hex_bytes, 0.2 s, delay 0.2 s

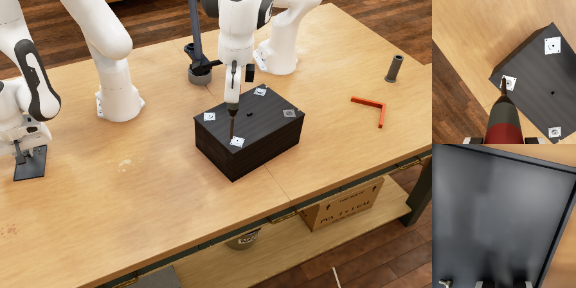R -651 981 919, 0 100 0, -91 0 -41, 16. L 47 656 853, -2 100 0, 9 0 100, 36. Camera 998, 0 71 70, 100 0 0

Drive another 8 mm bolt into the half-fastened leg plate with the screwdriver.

8007FD7738027FF794CD5800800800800800800FF0
